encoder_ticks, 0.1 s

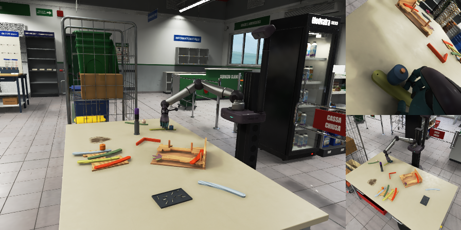R joints 53 77 40 58 -3 63 -106, 585 -228 -4, 1 2 -100, 34 94 2, 12, tips 17 28 106, 17 66 107, 6 44 64, -9 41 58, -21 41 52. Torso joints 645. Base. Camera 1309 1610 573, -38 -90 -22, -92 38 3
2650,2923,2504,2704,2013,2761,845,12,17,28,106,17,66,107,6,44,64,-9,41,58,-21,41,52,645,0,0,2048

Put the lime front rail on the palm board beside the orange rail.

2650,2918,2505,2706,2014,2762,848,0,18,37,102,19,56,103,6,44,63,-10,41,57,-21,42,51,645,0,0,2048
